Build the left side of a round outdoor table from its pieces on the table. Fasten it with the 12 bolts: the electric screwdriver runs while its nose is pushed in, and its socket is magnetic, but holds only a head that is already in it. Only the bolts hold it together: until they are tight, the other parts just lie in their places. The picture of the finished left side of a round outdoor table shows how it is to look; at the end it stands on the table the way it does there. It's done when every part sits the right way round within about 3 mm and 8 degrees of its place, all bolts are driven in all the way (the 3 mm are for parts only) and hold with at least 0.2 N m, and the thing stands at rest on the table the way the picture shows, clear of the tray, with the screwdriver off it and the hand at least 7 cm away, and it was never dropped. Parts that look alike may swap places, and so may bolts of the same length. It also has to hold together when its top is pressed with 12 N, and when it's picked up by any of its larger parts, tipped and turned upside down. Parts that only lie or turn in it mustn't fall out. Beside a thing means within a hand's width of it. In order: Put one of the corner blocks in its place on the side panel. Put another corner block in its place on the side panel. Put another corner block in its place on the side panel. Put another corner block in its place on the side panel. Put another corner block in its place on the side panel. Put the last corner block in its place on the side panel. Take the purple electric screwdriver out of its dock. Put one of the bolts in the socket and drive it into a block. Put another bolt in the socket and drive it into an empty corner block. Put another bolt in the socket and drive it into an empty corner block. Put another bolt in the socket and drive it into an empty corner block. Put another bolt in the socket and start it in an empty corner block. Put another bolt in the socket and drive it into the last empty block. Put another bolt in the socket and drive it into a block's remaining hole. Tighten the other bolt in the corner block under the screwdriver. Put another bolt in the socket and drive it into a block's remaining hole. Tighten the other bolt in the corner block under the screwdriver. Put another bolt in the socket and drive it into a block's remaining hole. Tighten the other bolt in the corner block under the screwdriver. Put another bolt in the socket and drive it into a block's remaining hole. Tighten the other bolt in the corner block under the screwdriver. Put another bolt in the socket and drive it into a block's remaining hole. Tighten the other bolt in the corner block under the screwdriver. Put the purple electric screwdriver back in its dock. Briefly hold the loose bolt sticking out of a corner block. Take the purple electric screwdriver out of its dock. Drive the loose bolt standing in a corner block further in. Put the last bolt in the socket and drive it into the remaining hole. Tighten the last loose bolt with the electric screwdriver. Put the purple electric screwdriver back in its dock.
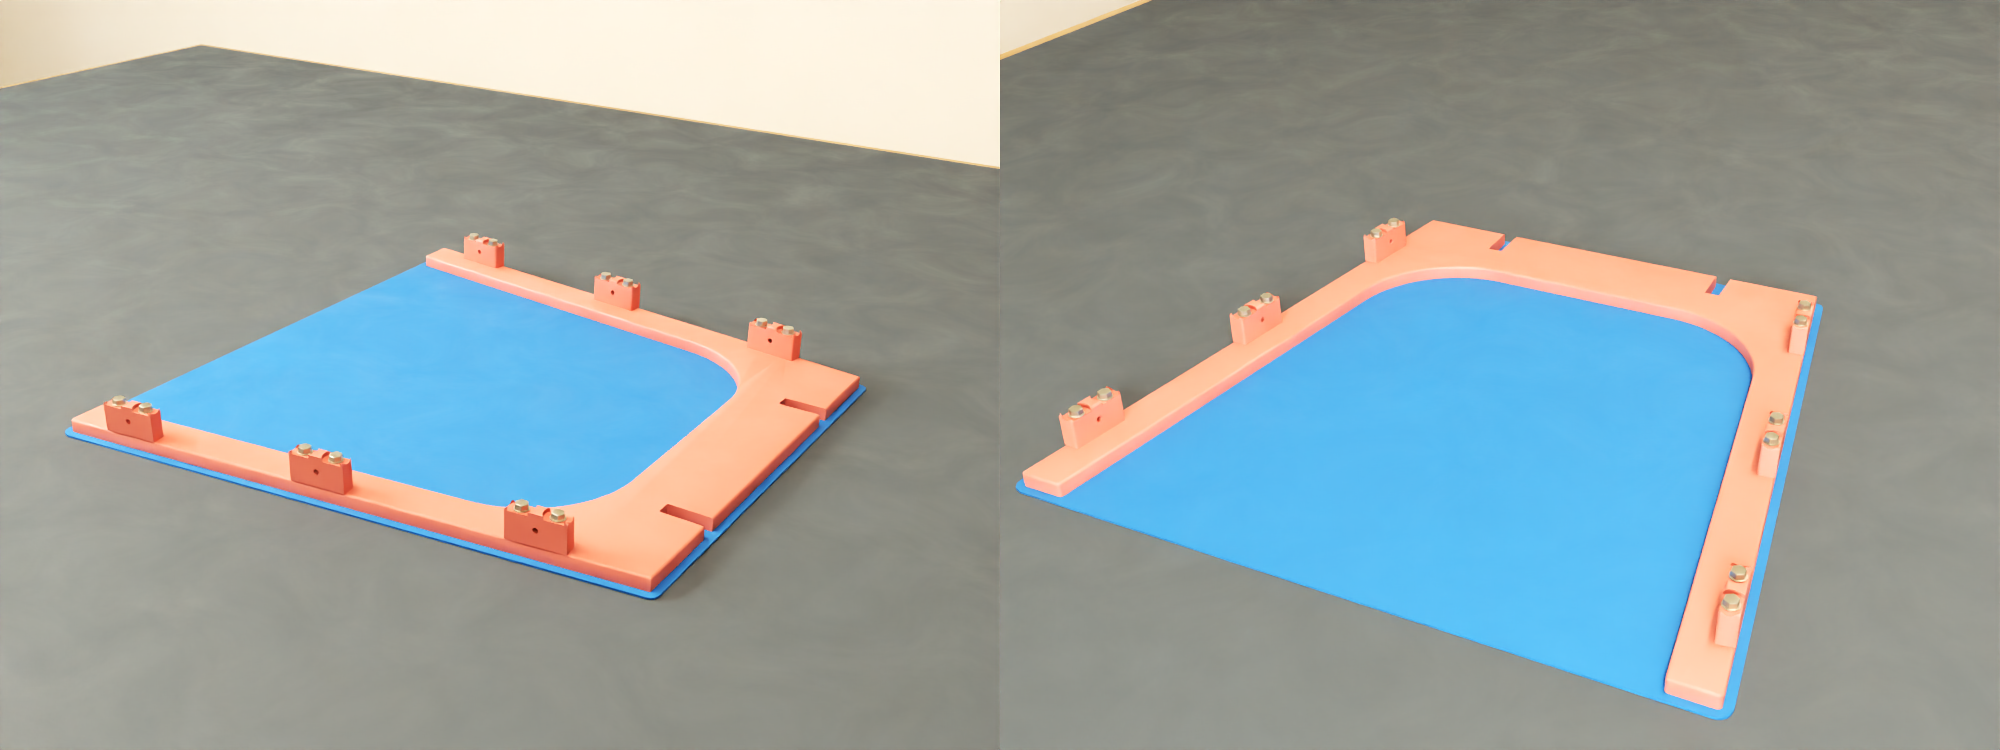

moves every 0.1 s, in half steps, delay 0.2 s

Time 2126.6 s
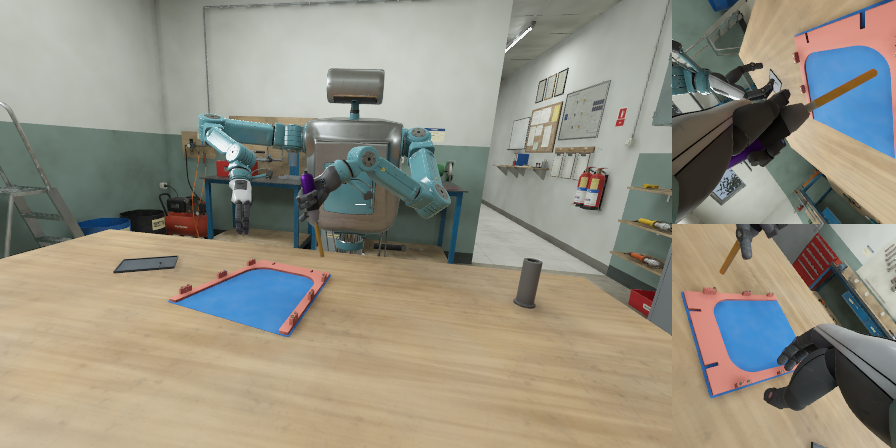C513 R436557461500600500519500402040t515519624i521574625m504575626e386486538 L480535428462541417582473450000t565404579i521468577m505472564e575534482

hold
B500497496
B502486484
B504471466
R492502501500500500500 B505458451
B505451443
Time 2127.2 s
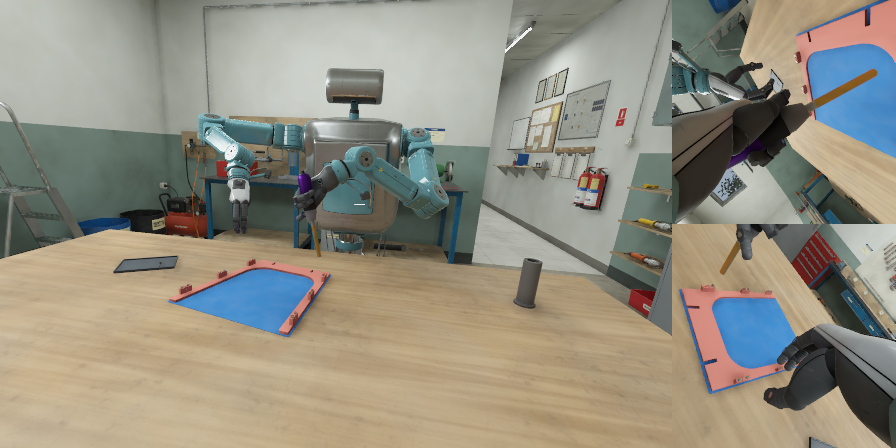C513 R429557464500600500515500401040t515519624i521574625m504575626e378486545 L471535429459541418580473447000t565404579i521468577m505472564e563534480

B504450443
B504456450
B503468463
B502484481
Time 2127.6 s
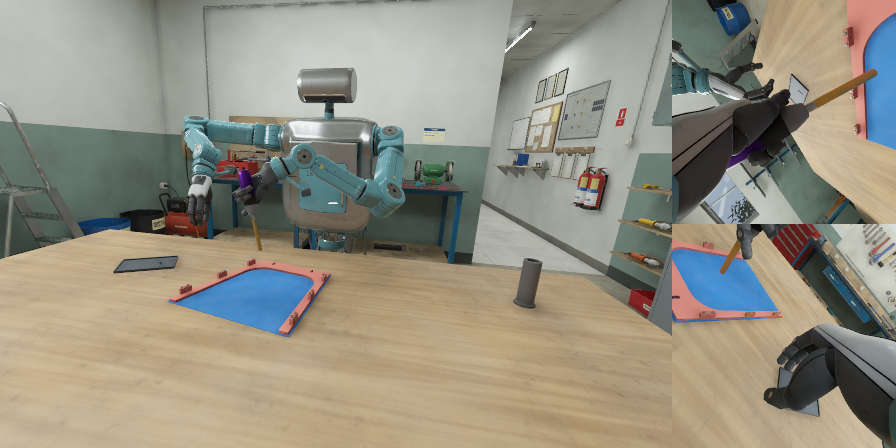C513 R389557484500600500498500400040t515519624i521574625m504575626e353486572 L424535442446541426570473434000t565404579i521468577m505472564e525534476

hold
hold
R502500499
hold
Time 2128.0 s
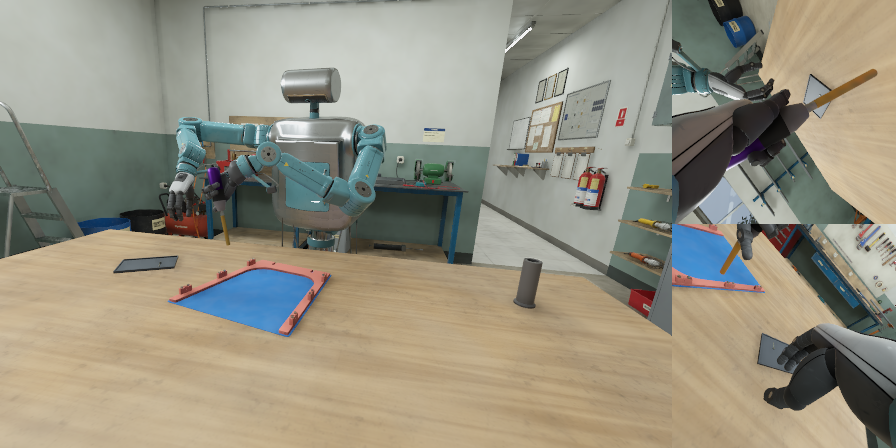C513 R378557491500600500493500400040t515519624i521574625m504575626e349486578 L412535447443541429567473430000t565404579i521468577m505472564e518534476

hold
hold
hold
hold
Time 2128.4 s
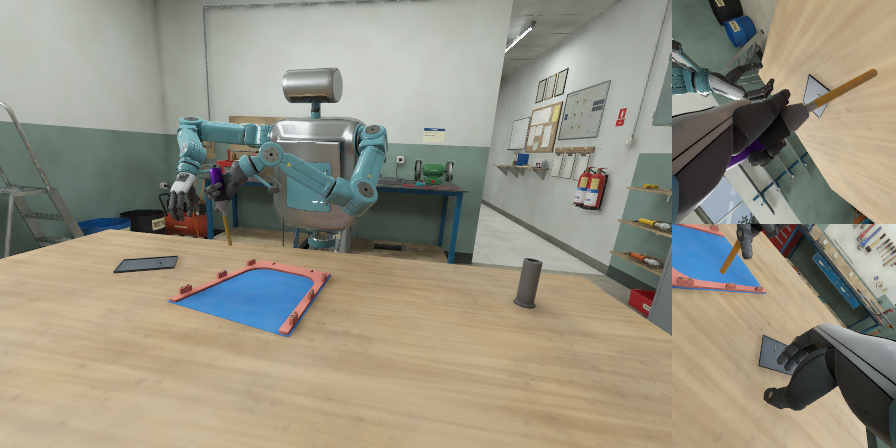C513 R378557491500600500493500400040t515519624i521574625m504575626e349486578 L412535447442541429567473430000t565404579i521468577m505472564e518534476

hold
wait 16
Rt500499500i500502500m500499499
Rt500492501i499509501m500490495
Rt500481501i497520501m500478479
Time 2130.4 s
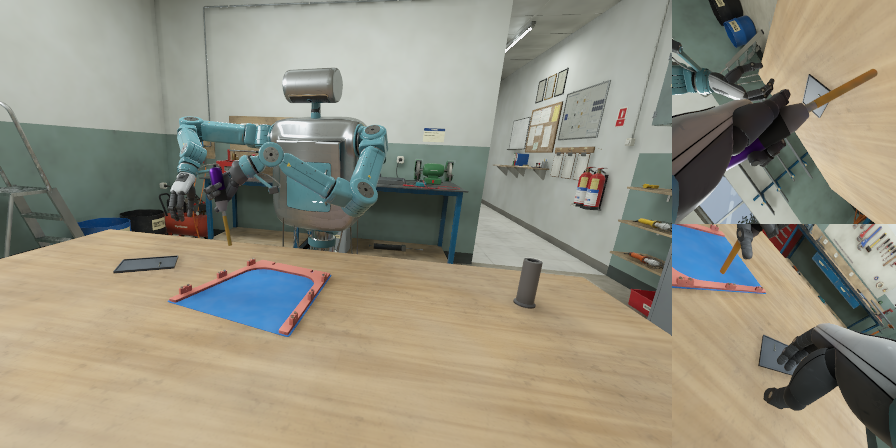C513 R378557491500600500493500400040t515519624i521575625m504574625e349486578 L412535447442541429566473430000t565404579i521468577m505472564e518534476

Rt500474500i495523500m501472461
Rt500477498i495521497m502480456
Rt501485497i497512497m501491474
Rm501499489
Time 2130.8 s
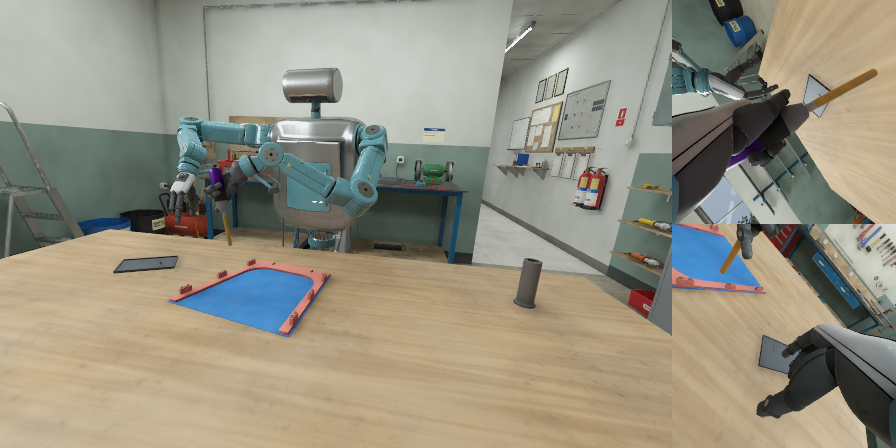C513 R378557491500600500493500400063t515495625i516600626m505545588e349486578 L412535447442541429566473430000t565404579i521468577m505472564e518534476

Rm500500496
Rt500499500i500503499
Rm500500498
hold
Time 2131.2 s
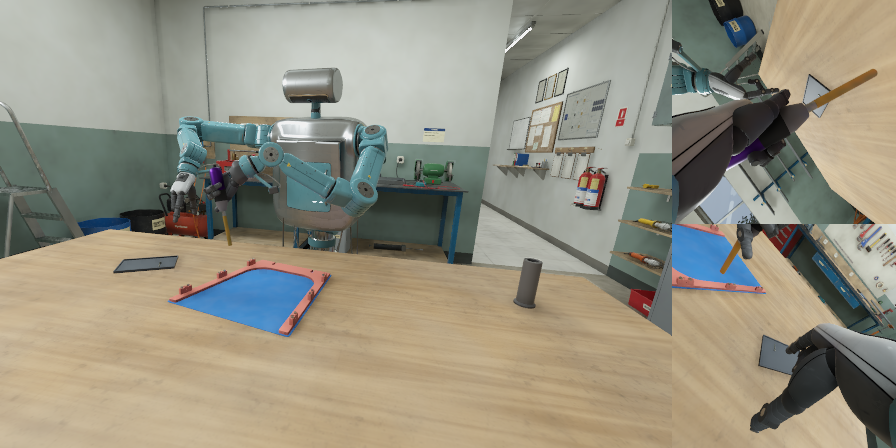C513 R378557491500600500493500400071t515488623i515604624m506544575e349486578 L412535447442541429566473430000t565404579i521468577m505472564e518534476

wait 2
Rt500501500i500498500
R501502497500504500500t500507502i500493502 L500490500
R501504493500508500500t500512501i500489501 L502478499
R502510484499514498500t500514500i500486498 L500458500
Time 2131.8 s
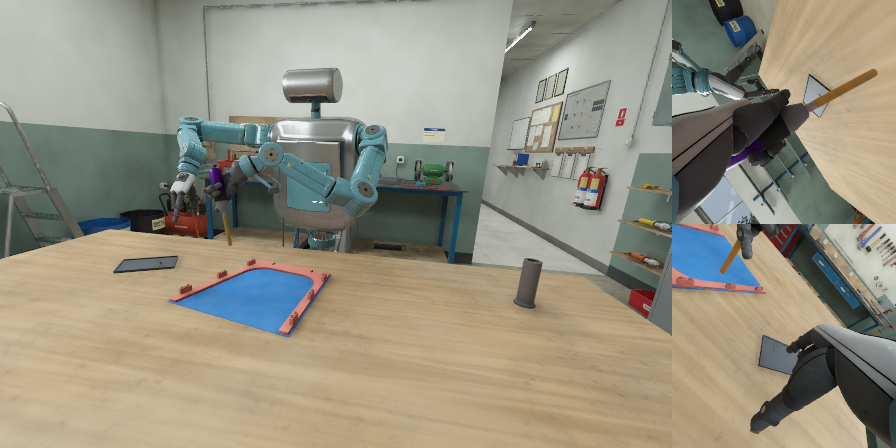C513 R378557491500600500493500400070t515489623i515604624m506544575e349486578 L412535447442541429566473430000t565404579i521468577m505472564e518534476

R500514476497522499500t500511497i500488494 L500442500
R498520470497528499500t500509493i500488487 L497422499e492448471
R498522466497534499500t500511486i501488485 L499412498
R500522465497536499500t500510485i501489489 L499416498
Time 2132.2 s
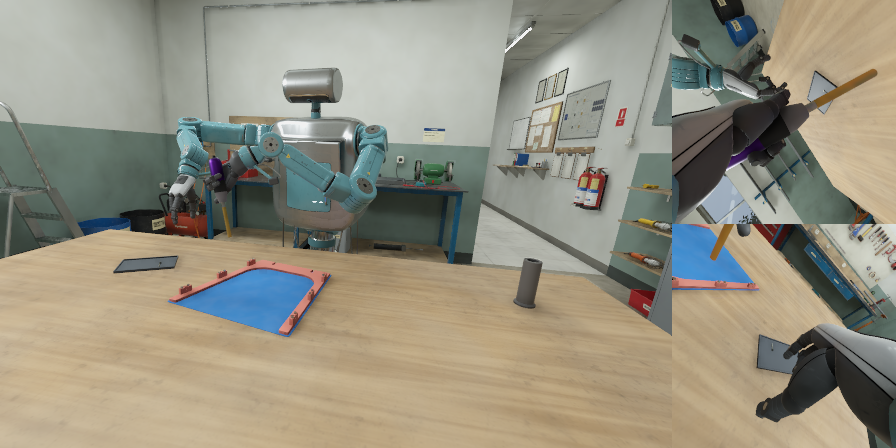C513 R378560487501600499480499402046t516504623i516587621m506544575e350488571 L412525447442541429566473430000t565404579i521468577m505472564e516527472

R502522464497536499500t501510489i501490495 L498426501
R500522465497536499500t501512495i501491499 L500446500
R500522465497538499500t501510498i501488500e520512445 L502466499
R500522465497536499500t501511499i501488500 L502482499
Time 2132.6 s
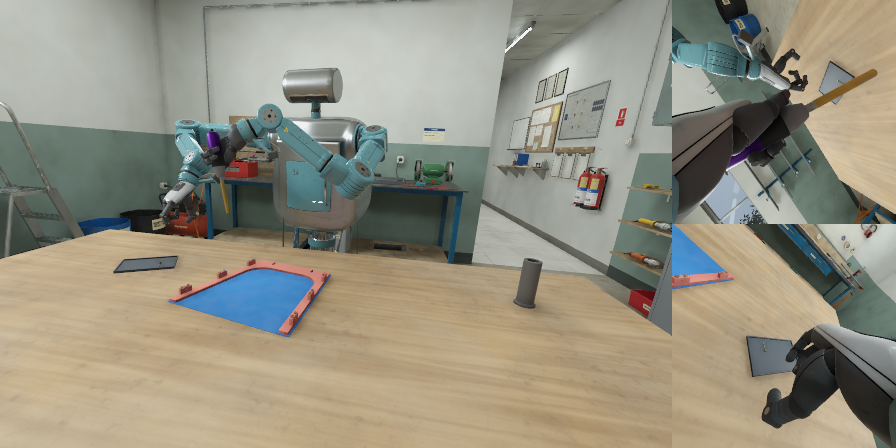C513 R378565479501600498455499411026t516517608i517572608m506544575e353492560 L411508447442541429566473430000t565404579i521468577m505472564e512517468

R500520465497536499500i501489499
R500522465497536499500i501494500
R500520465497536499500t500505500
R499520463497536499500t500507500i500499500
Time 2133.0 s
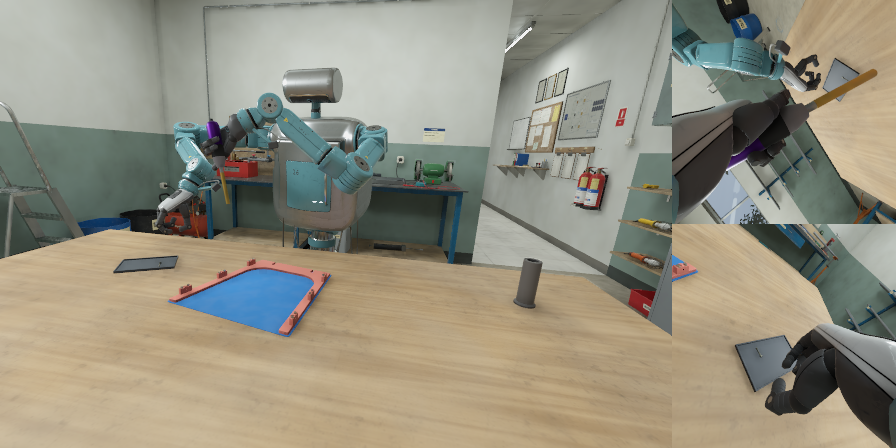C513 R378569472502600495432498427007t517529607i518559608m506544574e358495549 L412505447443541429567473430000t565404579i521468577m505472564e512516468

R500520461497536499500t500500499i501496498m500500499
R500520461497536499500t501505496i502491495m500500497e541518449
R501520462497536499500t502510493i503486492
R501520469497534499500t501510495i501490494m500500497 L501498502
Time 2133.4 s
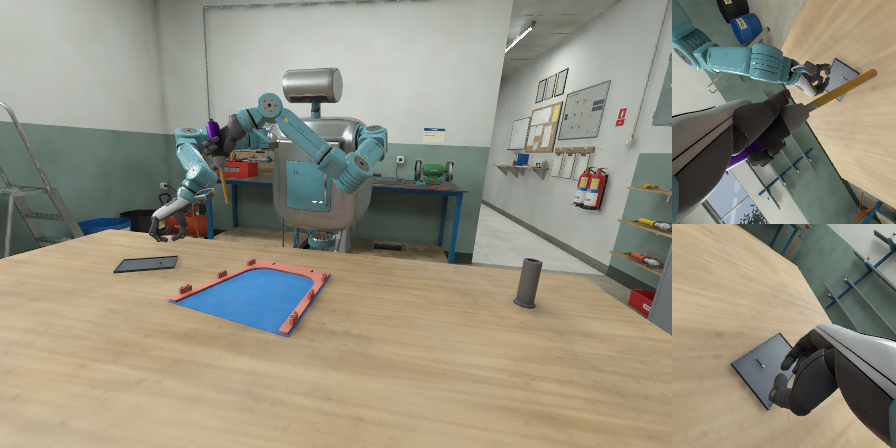C513 R378574463502600494415498448001t517534606i519556607m506544574e366500538 L412505447443541429567473430000t565404579i521468577m505472564e512516468

R502522475497528499500t499496503i498508504m500500502
R502516479497520499500t499499503i498508504
R501512487498514501500
R501506493
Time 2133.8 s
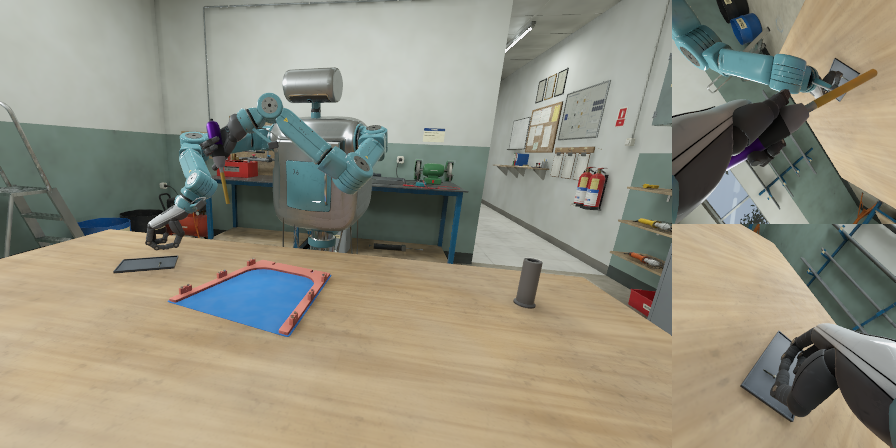C513 R378578457501600492405498469000t518537604i521552606m506543572e374505531 L412505447443541429567473430000t565404579i521468577m505472564e512516468

R501504497500502500500
hold
hold
hold
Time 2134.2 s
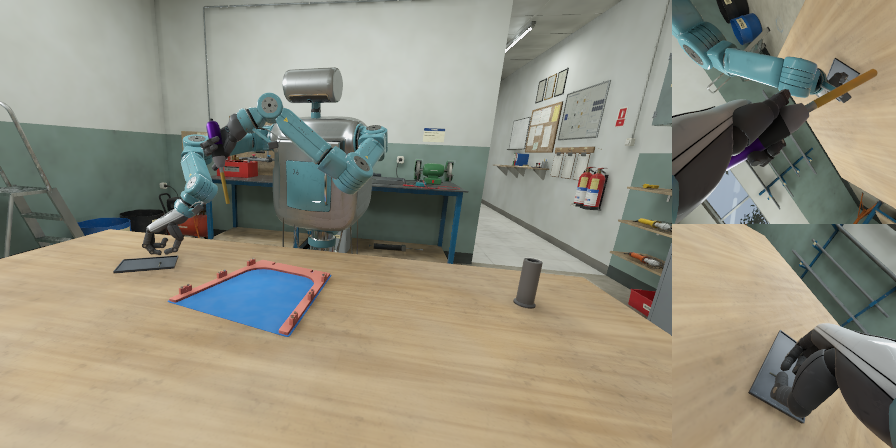C513 R378580455501600492404498473000t517537606i518557608m506544574e375506529 L412505447442541429567473430000t565404579i521468577m505472564e512516468

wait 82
R498500501
R494508501500498500500
R489516500500494500500
R484528503500492500500
R483532505500492500500
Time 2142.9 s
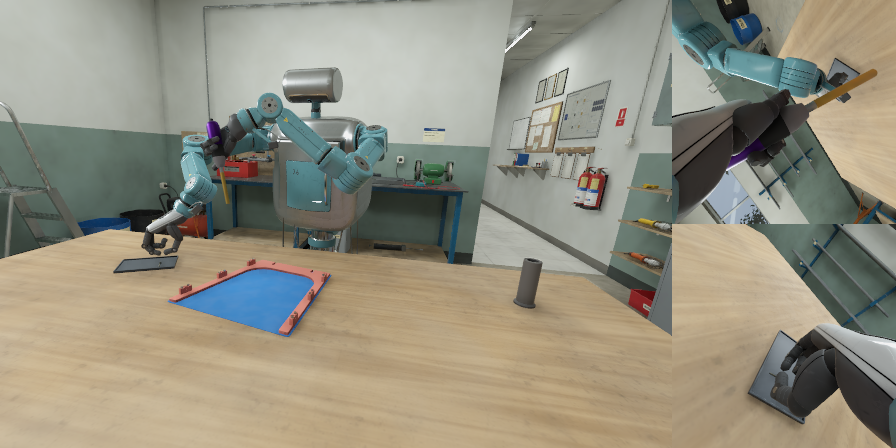C513 R377581455501600492404498472000t517537606i518557608m506544574e375506530 L412505447442541429567473430000t565404579i521468577m505472564e512516468

R489526505e497506503
R496516500
R499506498
hold
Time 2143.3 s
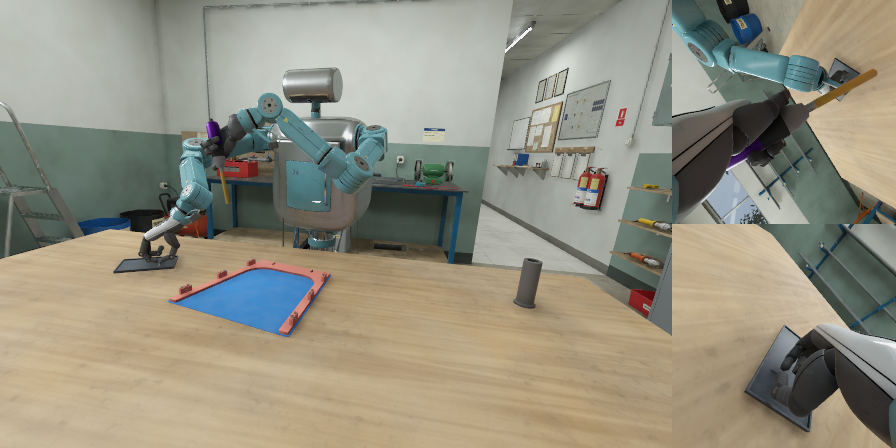C513 R374587456501600492405498468000t517537606i518557608m506544574e375508531 L412505447442541429567473430000t565404579i521468577m505472564e512516468

hold
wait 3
R500502500
R500504500
R502506499
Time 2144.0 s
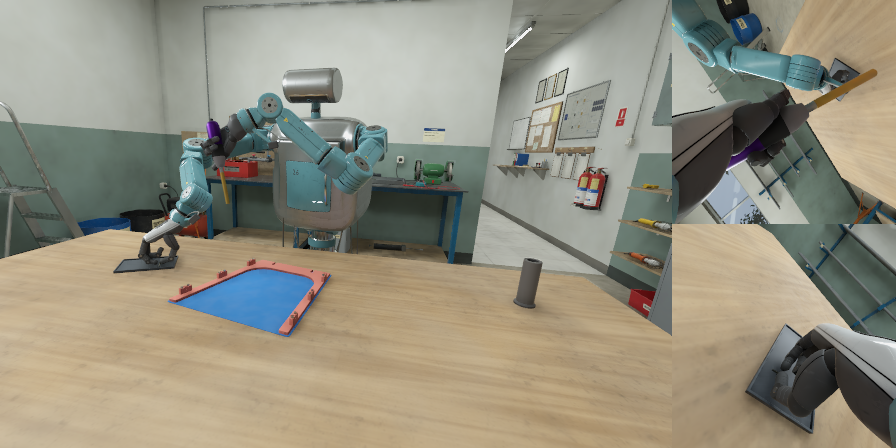C513 R374587456501600492405498468000t517537606i518557608m506544574e375509531 L412505447442541429567473430000t565404579i521468577m505472564e512516468

R500506500
R500506500
R498506501
R500500500
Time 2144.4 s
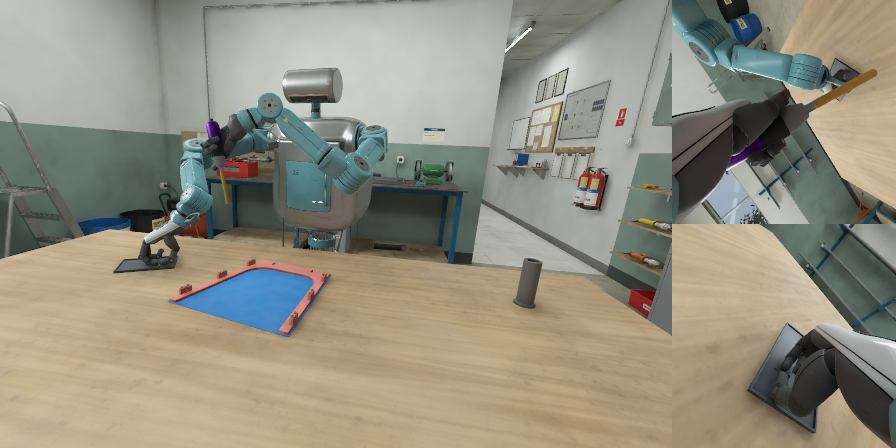C513 R375588456501600491405498468000t517537606i519557608m506544574e375509531 L412505447442541429567473430000t565404579i521468577m505472564e512516468

Rt500499501
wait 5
Rt500502500i500497500
Rt500504500i500495500
R500502500
R500504500t500504500i500496500
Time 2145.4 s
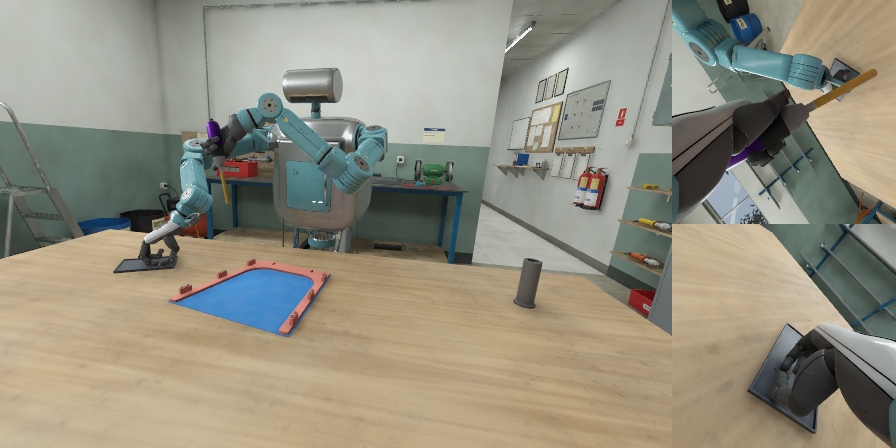C513 R375588456501600492405498468000t517538606i519556608m506544574e375509531 L412505447442541429567473430000t565404579i521468577m505472564e512516468

Rt500499500i500499500
Rt501501499i501498499m500500499
Rt501502498i501497498m500500497
Rt501503498
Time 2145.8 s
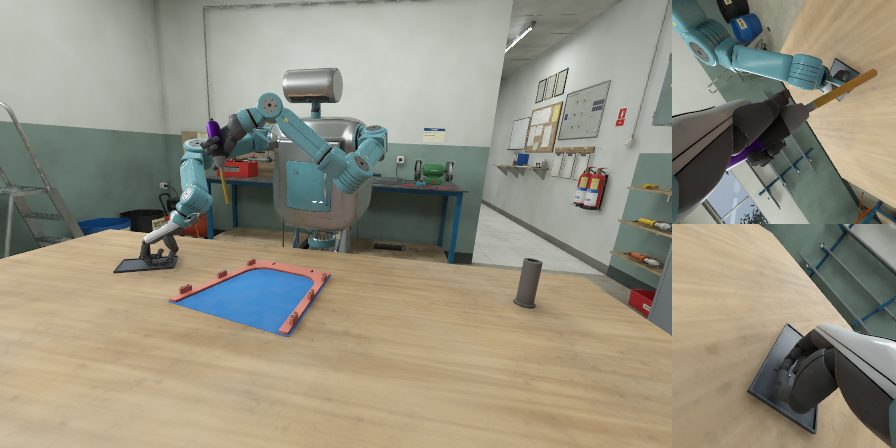C513 R374588456501600491405498468000t517540606i519553608m506544574e375509531 L412505447442541429567473430000t565404579i521468577m505472564e512516468

Rm500500497
Rm500500497
R500504500m500500497
hold
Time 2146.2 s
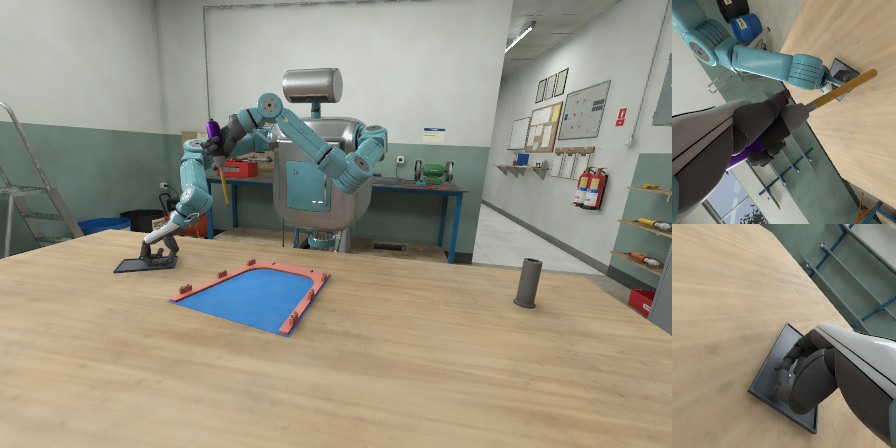C513 R374588456501600491405498468000t518540606i520553607m506544570e375509531 L412505447442541429567473430000t565404579i521468577m505472564e512516468

hold
Rm500500499
hold
Re499570531
hold
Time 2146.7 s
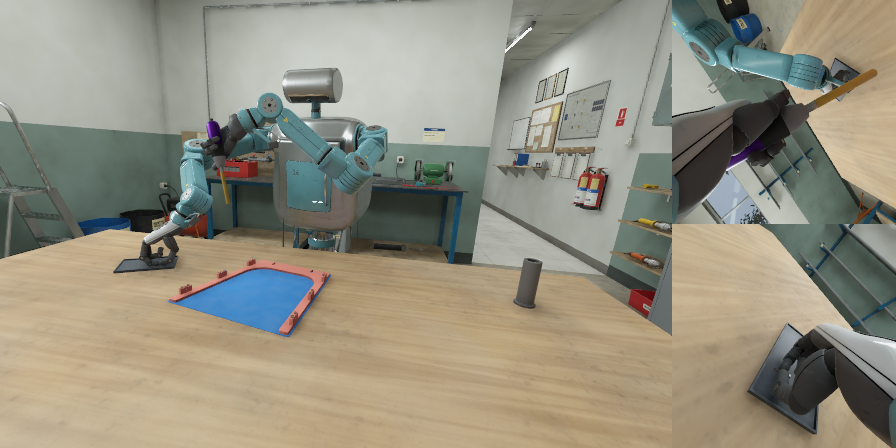C513 R374588456501600491405498468000t518540606i520553607m506544567e375509531 L412505447442541429567473430000t565404579i521468577m505472564e512516468

Ri500497499
R498502501
R498498501t500503499
R499496503t500504499m500501498
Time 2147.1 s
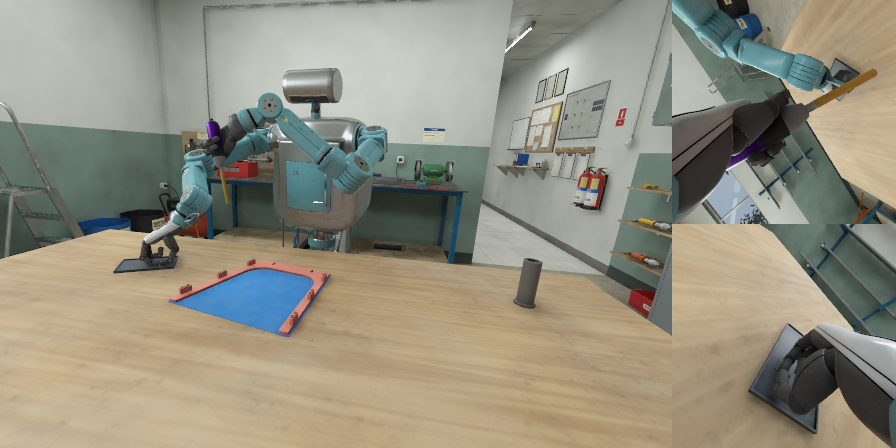C513 R375588456501600492405499468000t518540605i519553607m506544567e375518534 L412505447442541429567473430000t565404579i521468577m505472564e512516468

R499490503t500505498i501496498
R500486500i501495497m500501497
R502486499
R500490500m500500498
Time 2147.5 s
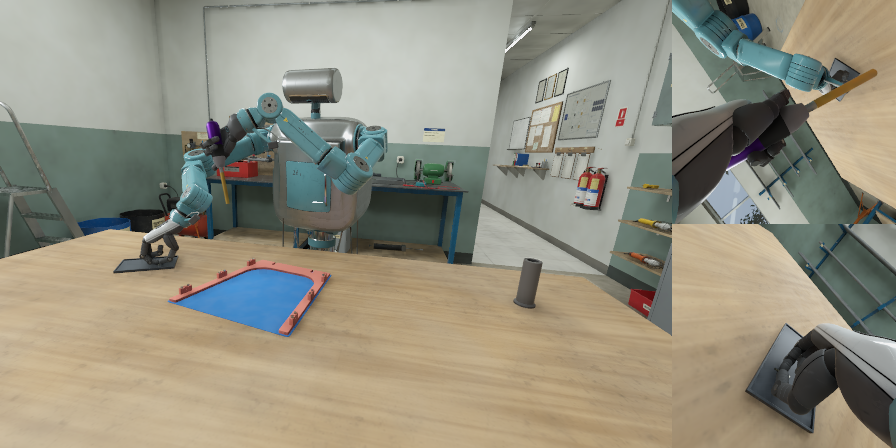C513 R374587456501600492405498468000t518540606i519553608m506545565e374517535 L412505447442541429567473430000t565404579i521468577m505472564e512516468

hold
R500498500
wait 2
R500500500
hold
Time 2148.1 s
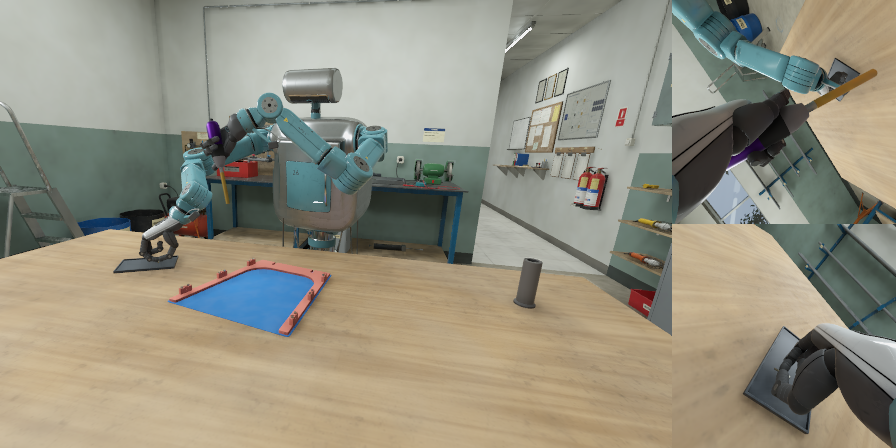C513 R374585456501600492405498468000t518540606i519553608m506545563e374517535 L412505447442541429567473430000t565404579i521468577m505472564e512516468

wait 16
Ri501494497
hold
R500494500 L502498504503502501500
R500488500500498500500 L503496507503506501500e511494495
R497478503501496502500 L506494513504510505500e522488490
R492468508502494505500 L506492519507516506500
R484458514505492511500 L509492525510522509500
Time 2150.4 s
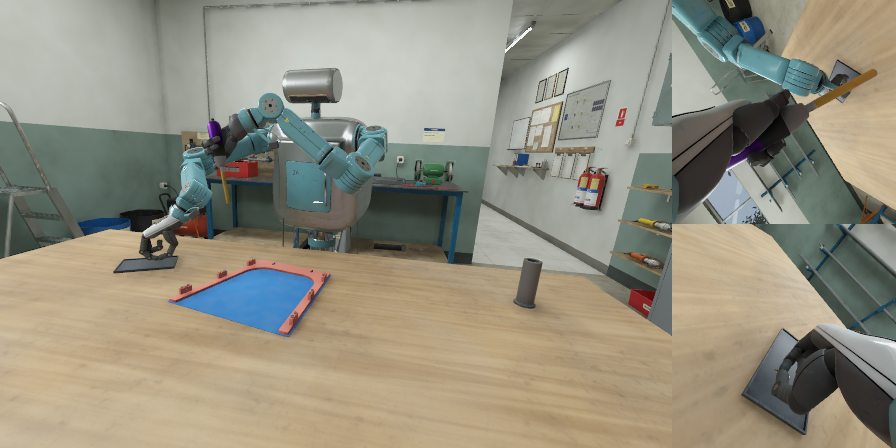C513 R374583456501600492406498467000t518540606i519552608m506545563e373515535 L412504448439541432564476427000t565404579i521468577m505472564e514515467

R478452520507486516500 L510490528511526510500
R473452527510482522500 L509488531512528512500
R470456531513480525500e472466521 L510492533512528512500
R471464533513478525500 L508496529511526510500
